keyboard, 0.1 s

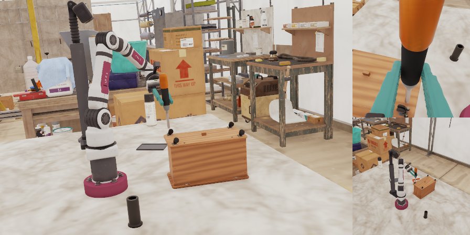R -63 290 1553, 32 46 -83, -94 2 -35, 29. Camera 608, -2 22 97, 100 8 0

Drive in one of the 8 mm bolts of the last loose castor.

> a2 f2 w1 x29
